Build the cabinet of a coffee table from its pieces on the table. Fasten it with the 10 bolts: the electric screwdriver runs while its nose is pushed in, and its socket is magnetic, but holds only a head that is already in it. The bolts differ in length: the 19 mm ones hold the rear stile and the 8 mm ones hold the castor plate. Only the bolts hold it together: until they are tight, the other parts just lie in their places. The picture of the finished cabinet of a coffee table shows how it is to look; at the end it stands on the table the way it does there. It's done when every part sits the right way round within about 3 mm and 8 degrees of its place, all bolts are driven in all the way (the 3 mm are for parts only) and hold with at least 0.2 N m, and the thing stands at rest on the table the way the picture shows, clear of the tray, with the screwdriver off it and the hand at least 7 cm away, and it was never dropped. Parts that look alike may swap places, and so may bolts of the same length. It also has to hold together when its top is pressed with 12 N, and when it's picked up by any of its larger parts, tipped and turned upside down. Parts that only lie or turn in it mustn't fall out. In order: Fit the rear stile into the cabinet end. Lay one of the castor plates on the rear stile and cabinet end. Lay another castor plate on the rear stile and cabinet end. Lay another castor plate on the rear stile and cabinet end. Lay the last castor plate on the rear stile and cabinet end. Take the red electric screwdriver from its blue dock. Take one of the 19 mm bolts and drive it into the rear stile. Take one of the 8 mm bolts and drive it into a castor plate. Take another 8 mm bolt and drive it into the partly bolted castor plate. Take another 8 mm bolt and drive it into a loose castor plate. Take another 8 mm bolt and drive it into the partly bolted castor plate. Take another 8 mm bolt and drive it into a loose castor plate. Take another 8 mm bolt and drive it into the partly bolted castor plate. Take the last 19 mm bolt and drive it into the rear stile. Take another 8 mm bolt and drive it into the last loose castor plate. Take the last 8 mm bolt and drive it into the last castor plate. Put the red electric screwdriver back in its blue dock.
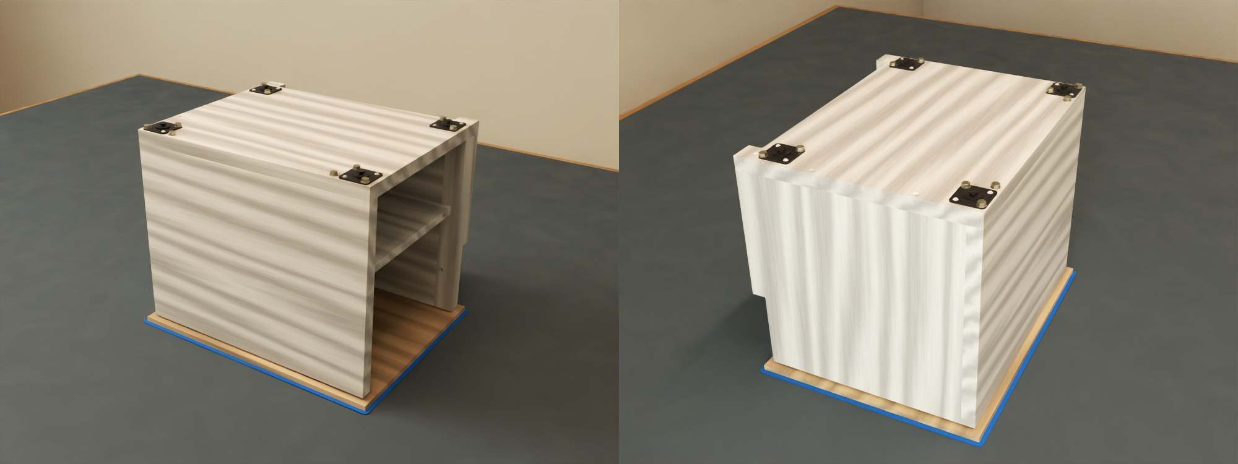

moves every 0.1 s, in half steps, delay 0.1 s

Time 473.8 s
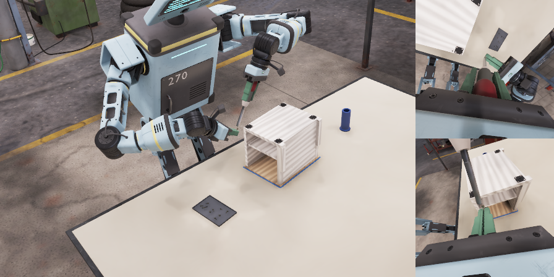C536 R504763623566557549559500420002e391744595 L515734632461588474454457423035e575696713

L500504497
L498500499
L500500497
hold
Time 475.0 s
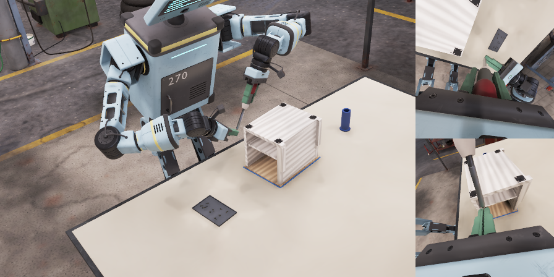C536 R503763623566557549559500420002e391744595 L515735631462588473454457423035e575697712

L502500497
L503502500
L502504501
L500502503
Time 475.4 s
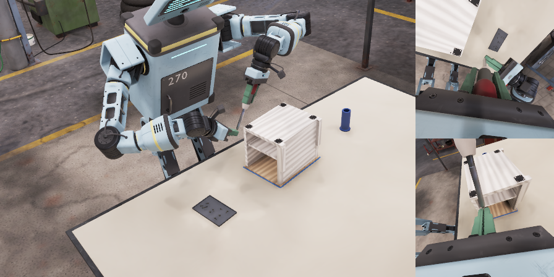C536 R503763623566557549559500419002e391744595 L515735631461588474454457423035e575697712

hold
L499500502
L498500499
hold
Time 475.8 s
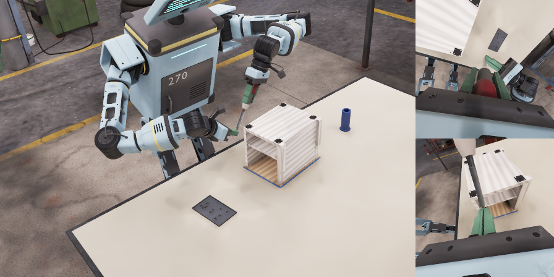C536 R503763623566557549559500420002e391744595 L515735631461588473454456423035e575697712

hold
hold
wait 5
L500502500497506498500
L500502500482538487500
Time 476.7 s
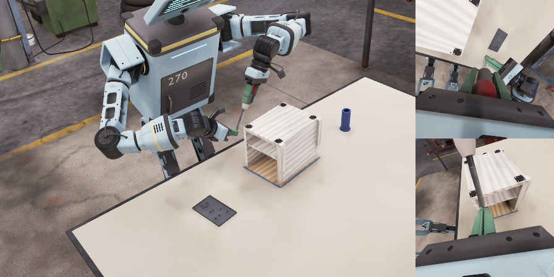C536 R503763623566557549559500420002e391744595 L515735631461588474454457423035e575697712

L500502500468572477500
L500500497461588472500
L500500497460592471500
L500500497460592471500
